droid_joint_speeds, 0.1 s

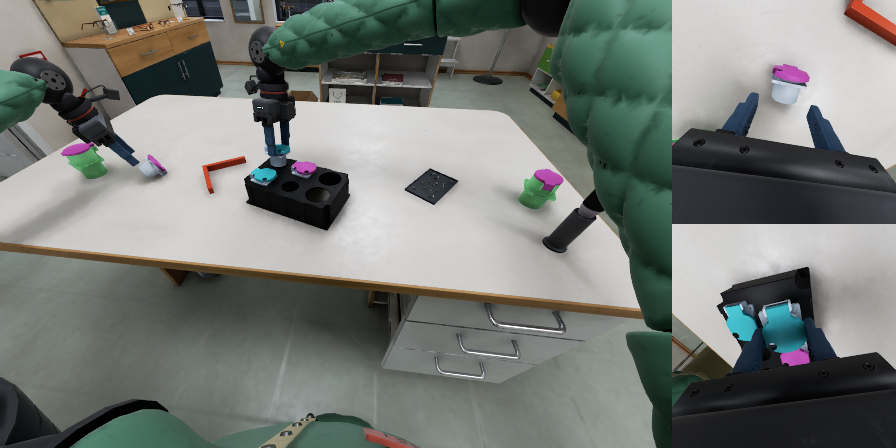R joints 115 2 -112 83 -52 76 -3, 721 235 121, -17 2 -98, 94 -30 -17, 51. L joints 72 85 -65 98 98 -82 -32, 698 669 80, 21 -20 -96, -71 -71 0, 65. Torso joints 450. Base. Camera 141 17 450, 69 8 -72, 12 -99 0

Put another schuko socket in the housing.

[-0.02, -0.01, -0.01, -0.03, -0.01, 0.00, -0.02, 0.62, 0.00, 0.00, 0.00, 0.00, 0.00, 0.00, 0.00, 0.41, 0.000, 0.000, 0.000, 0.00]
